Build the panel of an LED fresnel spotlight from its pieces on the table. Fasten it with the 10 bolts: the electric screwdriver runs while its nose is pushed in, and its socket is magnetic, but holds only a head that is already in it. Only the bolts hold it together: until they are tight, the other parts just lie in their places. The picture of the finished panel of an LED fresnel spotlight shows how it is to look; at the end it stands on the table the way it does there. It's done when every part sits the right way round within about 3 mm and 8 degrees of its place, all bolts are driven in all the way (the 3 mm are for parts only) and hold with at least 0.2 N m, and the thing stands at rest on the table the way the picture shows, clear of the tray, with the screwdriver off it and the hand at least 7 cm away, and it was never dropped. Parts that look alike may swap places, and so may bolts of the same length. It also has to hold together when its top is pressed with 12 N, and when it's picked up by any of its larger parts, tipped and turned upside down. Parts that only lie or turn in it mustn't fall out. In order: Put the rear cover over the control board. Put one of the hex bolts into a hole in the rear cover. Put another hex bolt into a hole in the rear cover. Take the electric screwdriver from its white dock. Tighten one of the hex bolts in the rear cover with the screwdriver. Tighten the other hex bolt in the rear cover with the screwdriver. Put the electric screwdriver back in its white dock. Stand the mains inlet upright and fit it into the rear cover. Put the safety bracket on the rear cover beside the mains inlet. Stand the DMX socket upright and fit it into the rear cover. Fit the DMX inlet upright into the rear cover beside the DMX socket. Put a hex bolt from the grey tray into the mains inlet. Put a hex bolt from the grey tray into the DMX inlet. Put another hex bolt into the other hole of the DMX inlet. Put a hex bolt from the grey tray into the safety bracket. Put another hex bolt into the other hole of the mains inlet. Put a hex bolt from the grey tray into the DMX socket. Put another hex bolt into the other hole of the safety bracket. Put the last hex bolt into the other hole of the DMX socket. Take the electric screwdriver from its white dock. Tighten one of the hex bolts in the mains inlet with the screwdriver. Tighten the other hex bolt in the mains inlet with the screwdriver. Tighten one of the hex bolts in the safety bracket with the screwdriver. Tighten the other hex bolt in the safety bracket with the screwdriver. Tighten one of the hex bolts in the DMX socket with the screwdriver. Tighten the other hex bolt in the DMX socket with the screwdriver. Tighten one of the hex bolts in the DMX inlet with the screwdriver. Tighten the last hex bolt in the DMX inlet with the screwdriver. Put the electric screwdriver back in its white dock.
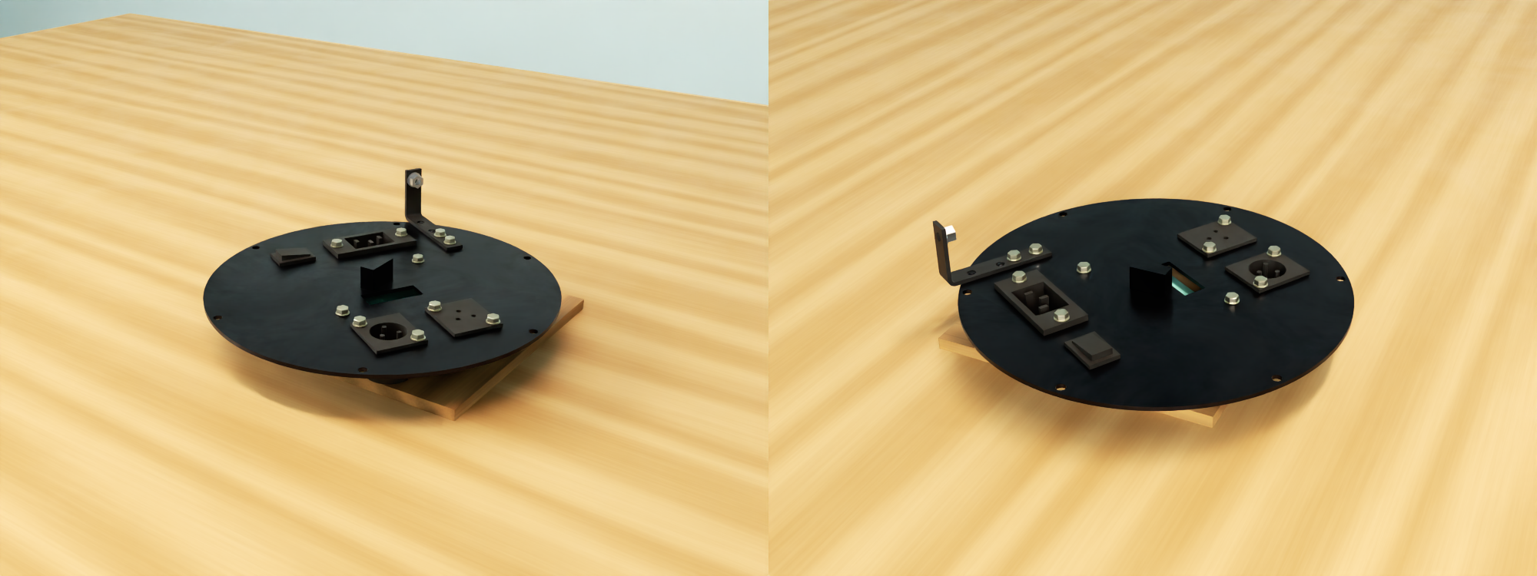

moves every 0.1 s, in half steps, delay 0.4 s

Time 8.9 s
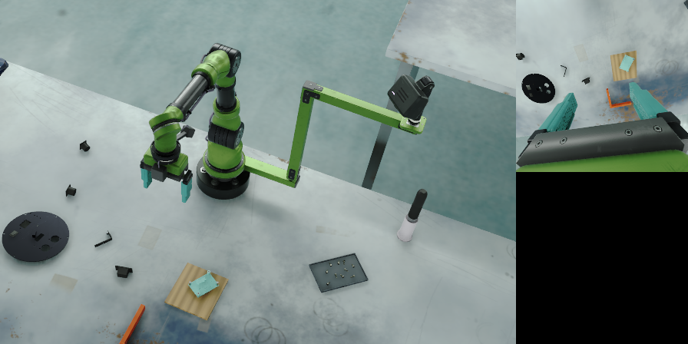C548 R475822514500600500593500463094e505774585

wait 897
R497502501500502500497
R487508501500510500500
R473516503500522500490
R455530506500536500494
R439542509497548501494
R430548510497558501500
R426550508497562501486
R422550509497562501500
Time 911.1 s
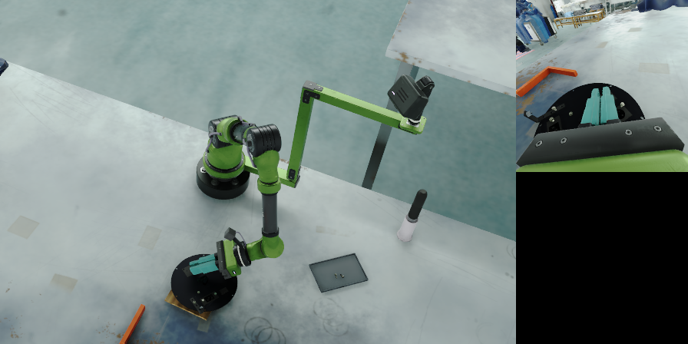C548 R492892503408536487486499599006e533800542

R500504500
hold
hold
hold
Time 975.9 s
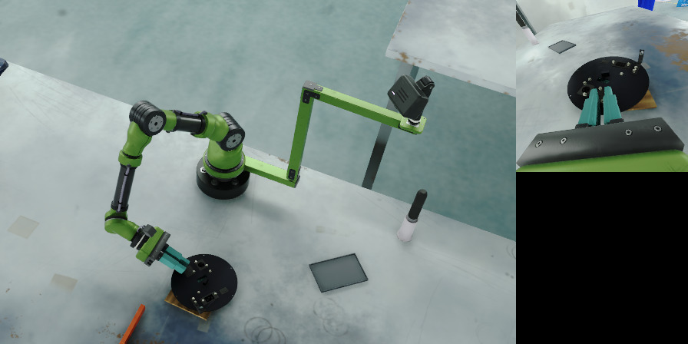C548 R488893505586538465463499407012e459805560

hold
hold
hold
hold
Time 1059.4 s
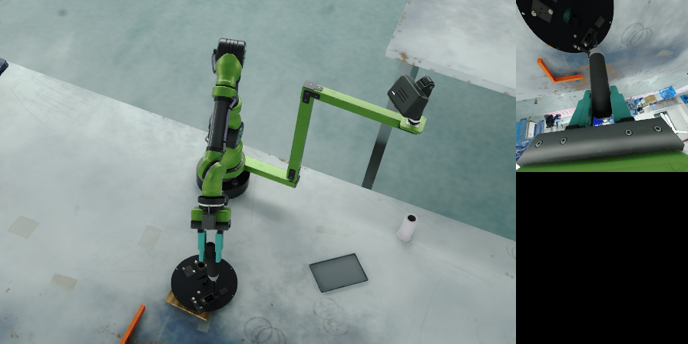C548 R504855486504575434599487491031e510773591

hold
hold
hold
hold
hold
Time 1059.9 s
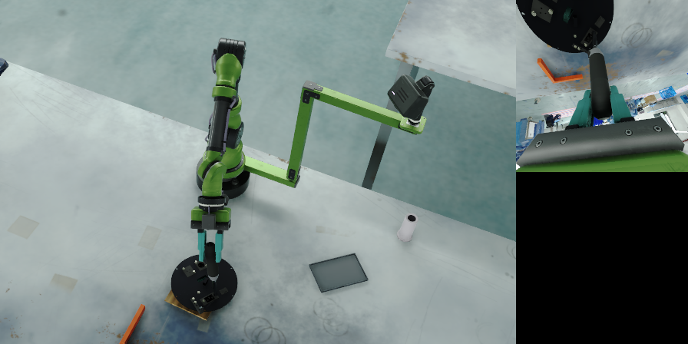C548 R504855486504575434599487491031e510773591

hold
hold
hold
hold
hold
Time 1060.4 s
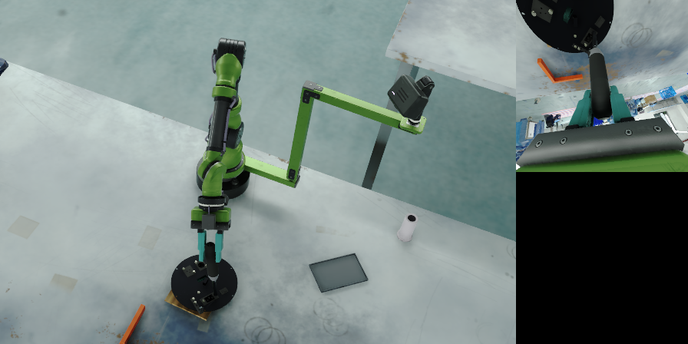C548 R504855486504575434599487491031e510773591

hold
hold
hold
hold
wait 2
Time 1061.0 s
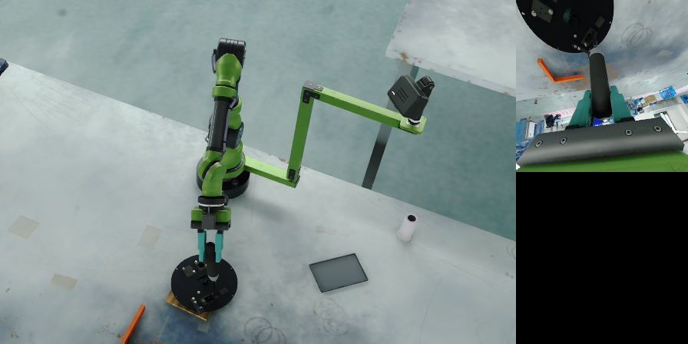C548 R504855486504575434599487491031e510773591

hold
hold
hold
hold
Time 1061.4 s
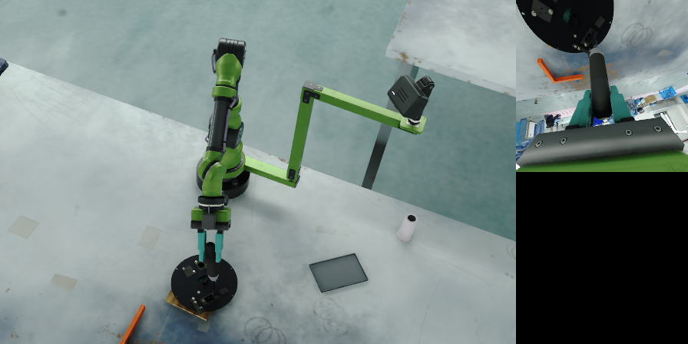C548 R504855486504575434599487491031e510773591

hold
hold
hold
hold
hold
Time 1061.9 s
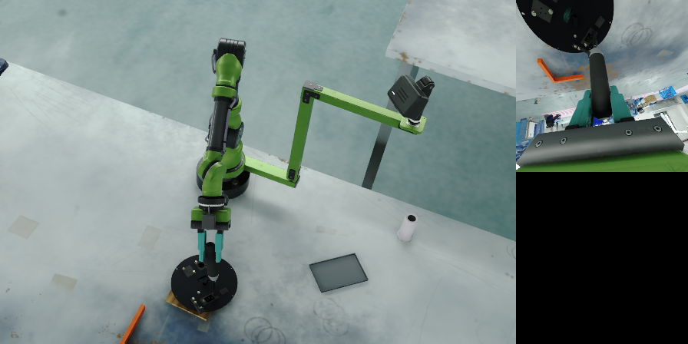C548 R504855486504575434599487491031e510773591

hold
hold
hold
hold
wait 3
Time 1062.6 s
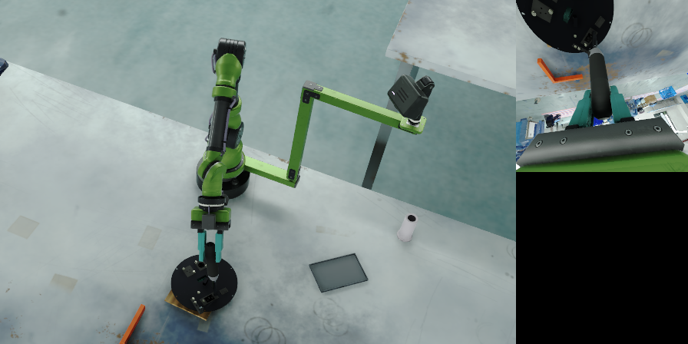C548 R504855486504575434599487491031e510773591

hold
hold
hold
hold
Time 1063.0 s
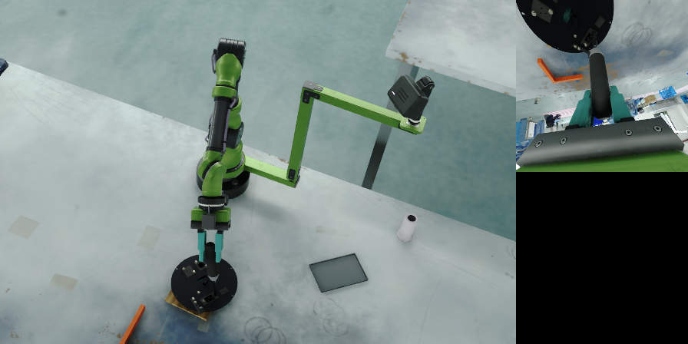C548 R504855486504575434599487491031e510773591

hold
hold
hold
hold
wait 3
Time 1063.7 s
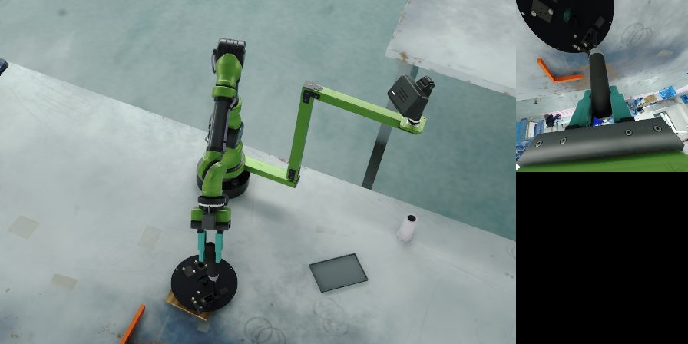C548 R504855486504575434599487491031e510773591

hold
hold
hold
hold
hold
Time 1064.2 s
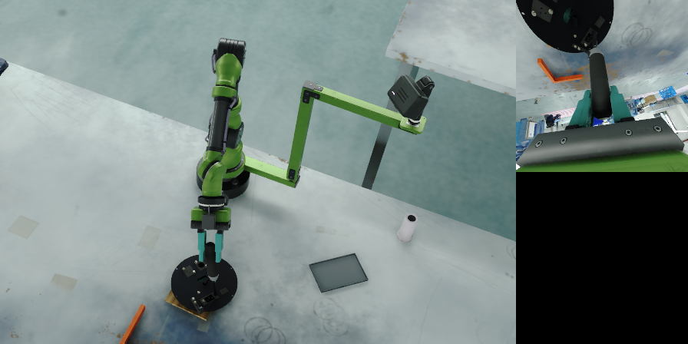C548 R504855486504575434599487491031e510773591

hold
hold
hold
hold
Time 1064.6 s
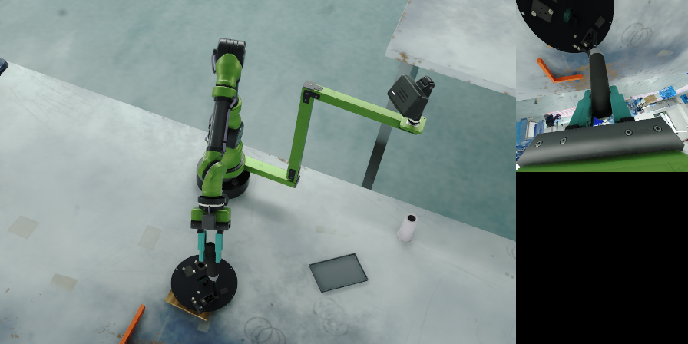C548 R504855486504575434599487491031e510773591

hold
hold
hold
hold
hold
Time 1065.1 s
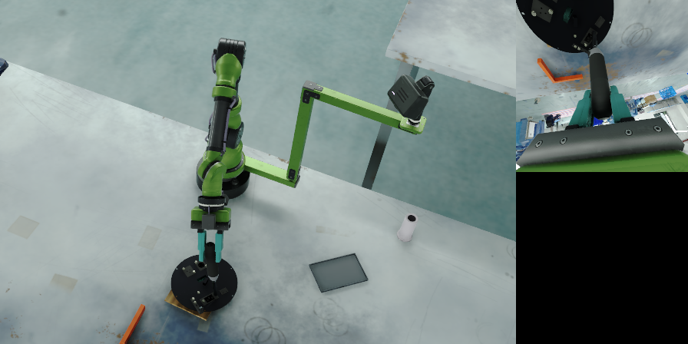C548 R504855486504575434599487491031e510773591

hold
R505506498502500505500
R510508491507500509500
R516508487511500511500
R517510485510500512500
R517510485510500512500
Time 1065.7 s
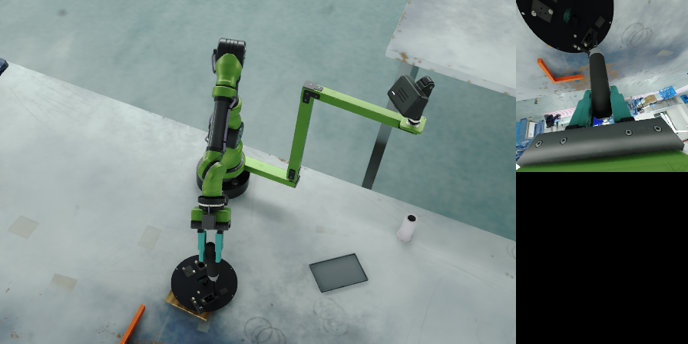C548 R504855486504575434599487491031e510773591

R513510488507500509500
hold
hold
R500508500500500500500
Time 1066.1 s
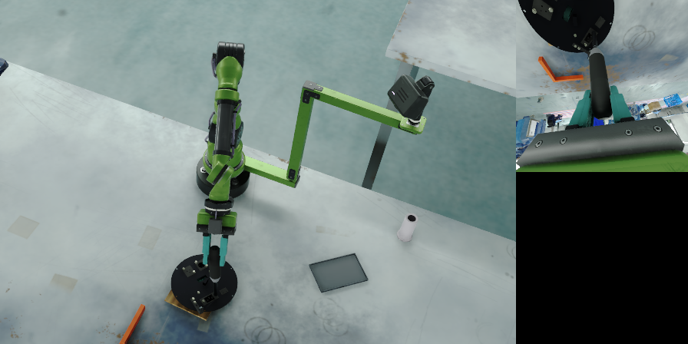C548 R507855484498579439599495490031e509773587

hold
R500510500
hold
R500508500
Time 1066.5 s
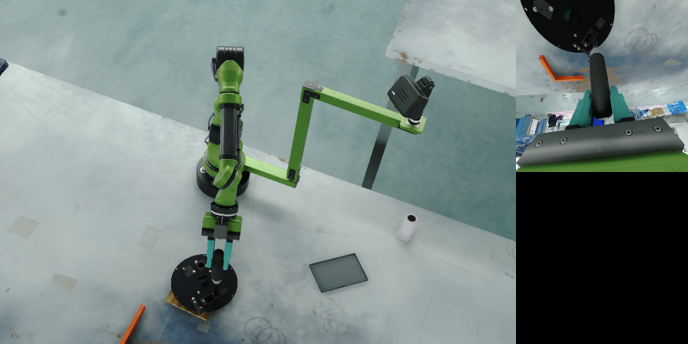C548 R509855482495581442600500491031e509774585

hold
hold
hold
hold
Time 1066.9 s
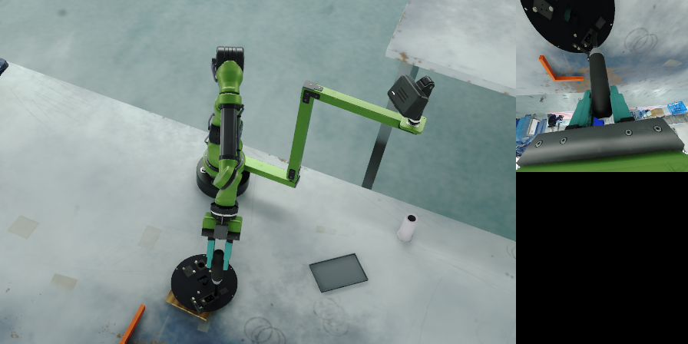C548 R509856482495581442600500491031e509774585

hold
hold
hold
hold
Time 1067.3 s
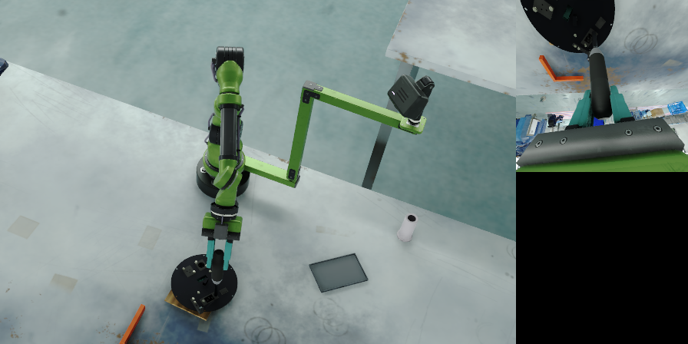C548 R509856482495581442600500491031e509774585

hold
R500510500
hold
hold
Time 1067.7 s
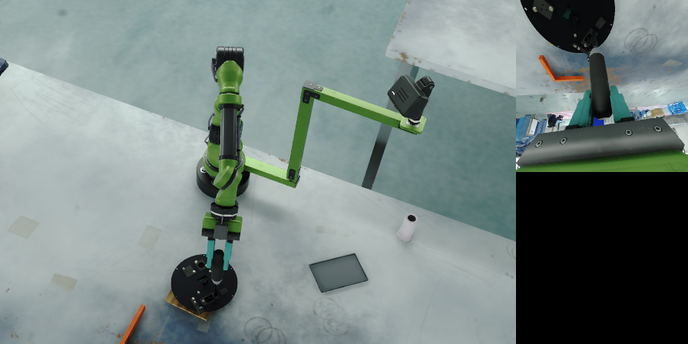C548 R509856482495581442600500491031e509774585

hold
hold
R500510500
hold
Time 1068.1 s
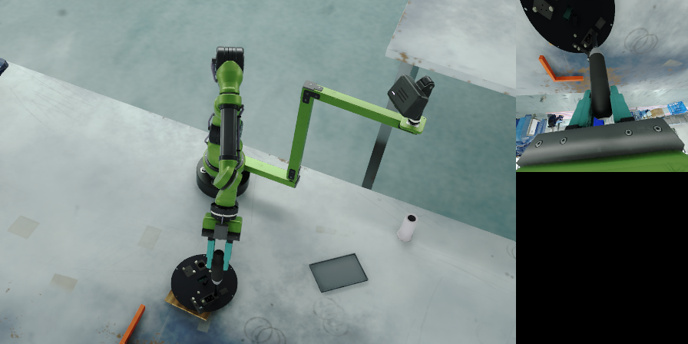C548 R509856482495581442600500491031e509774584

hold
R500510500
hold
hold
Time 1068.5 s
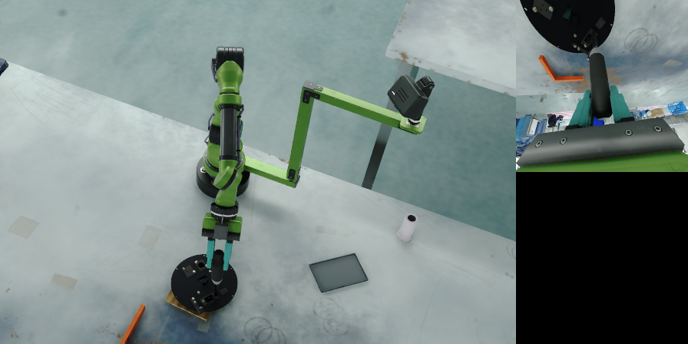C548 R509856482495581442600500491031e509774584

hold
R499512502
hold
hold
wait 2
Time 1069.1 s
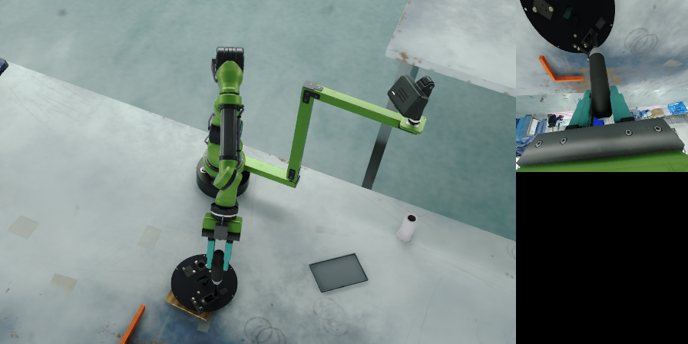C548 R509856482495581442600500491031e509774584

hold
hold
hold
hold
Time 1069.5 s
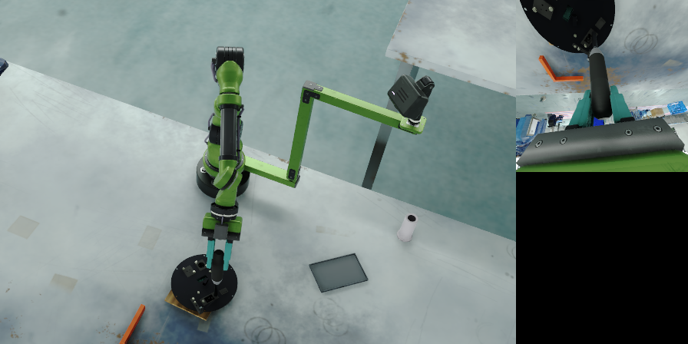C548 R509856482495581442600500491031e509774584

hold
hold
hold
hold
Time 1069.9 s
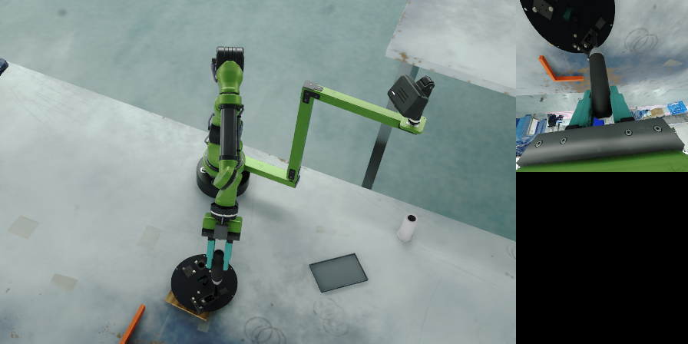C548 R509856482495581442600500491031e509774584

hold
hold
hold
hold
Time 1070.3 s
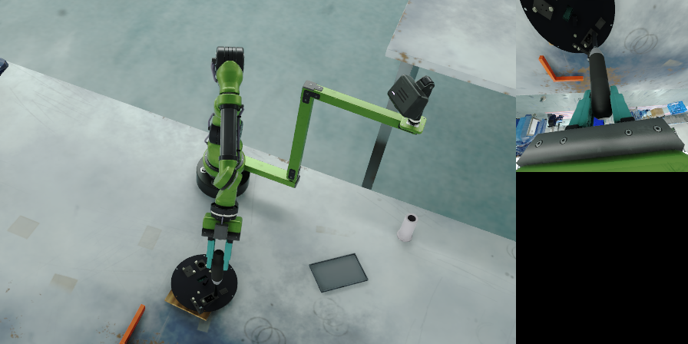C548 R509856482495581442600500491031e509774584

hold
hold
hold
hold
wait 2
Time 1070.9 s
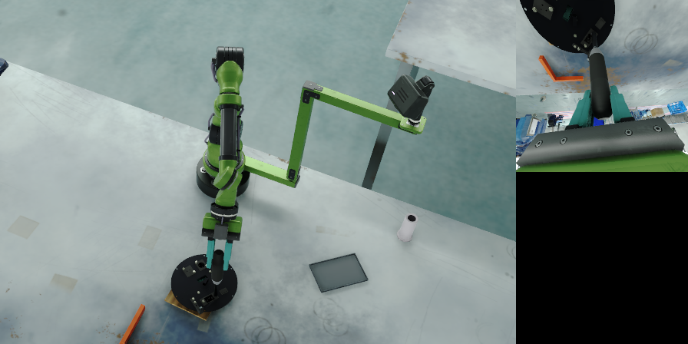C548 R509856482495581442600500491031e509774584

R500512500
hold
hold
hold
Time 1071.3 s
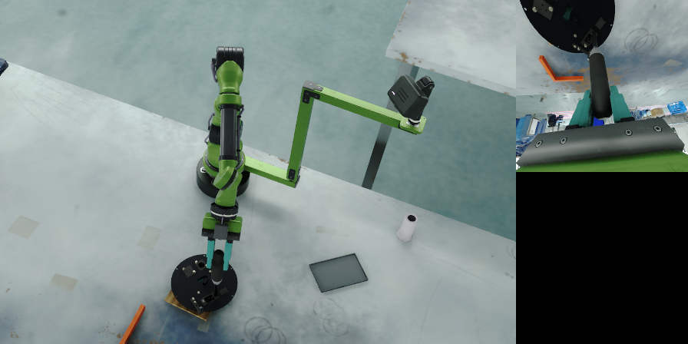C548 R509856482495581442600500491031e509774584

hold
hold
hold
hold
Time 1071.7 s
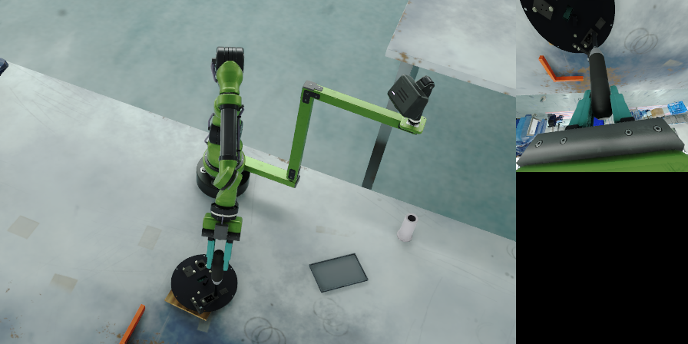C548 R509856482495581442600500491031e509774584

hold
hold
hold
hold
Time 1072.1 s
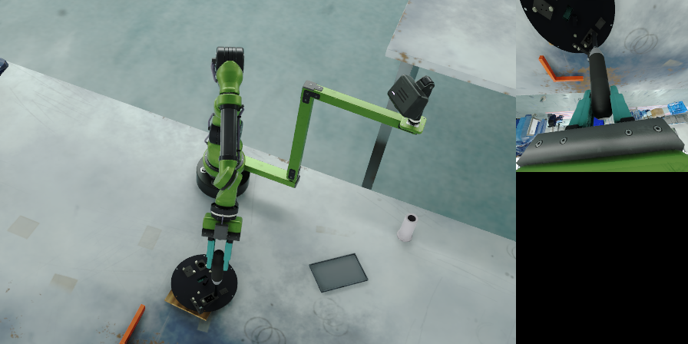C548 R509856482495581442600500491031e509774584

hold
hold
hold
hold
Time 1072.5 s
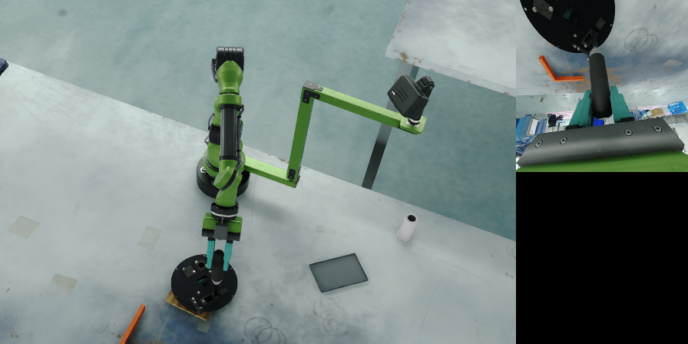C548 R509856482495581442600500491031e509774584

hold
hold
hold
hold
hold
